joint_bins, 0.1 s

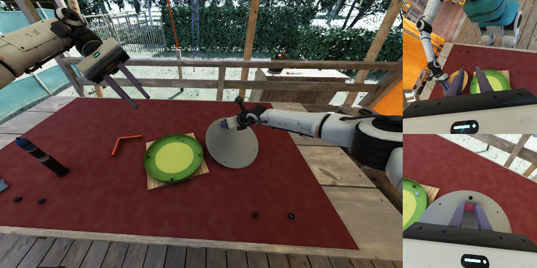R joints 86 17 -113 56 -95 23 21, 741 -71 109, 62 35 -70, 49 -87 0, 30. L joints 102 40 -91 47 -38 111 -131, 506 232 375, -33 -68 -66, -54 71 -46, 36. Torso joints 372. Base. Camera 153 8 585, 72 7 -69, 9 -100 0

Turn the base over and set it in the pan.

127 132 140 134 146 137 93 0 123 130 129 127 135 126 133 72 128 128 128 128
